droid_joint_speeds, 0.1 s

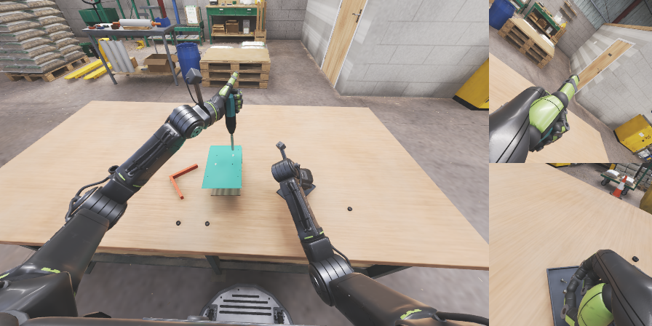R joints 24 -1 -20 90 -33 -98 96, 546 -196 787, 33 6 -94, 18 -98 0, 0, tips 18 39 106, 19 51 108, 7 44 67, -10 42 60, -22 41 54. L joints 54 27 -44 101 32 -39 111, 618 2 1116, 30 -95 -12, -95 -31 2, 0, tips 65 -96 80, 22 -35 67, 5 -34 71, -11 -34 72, -28 -40 77. Torso joints 398. Base. Head 2 47. Camera 104 3 1366, 68 2 -73, 3 -100 0

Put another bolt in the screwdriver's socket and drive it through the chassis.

[0.01, -0.01, 0.00, 0.01, -0.01, -0.02, -0.01, 1.00, 0.000, 0.000, 0.000, 0.000, 0.000, 0.000, 0.000, 0.000, 0.000, 0.000, 0.000, 0.000, 0.000, 0.000, 0.000, 0.00, 0.00, 0.00, 0.00, 0.00, 0.00, 0.00, 1.00, 0.000, 0.000, 0.000, 0.000, 0.000, 0.000, 0.000, 0.000, 0.000, 0.000, 0.000, 0.000, 0.000, 0.000, 0.000, 0.000, 0.000, 0.000, 0.00, 0.00, 0.00]
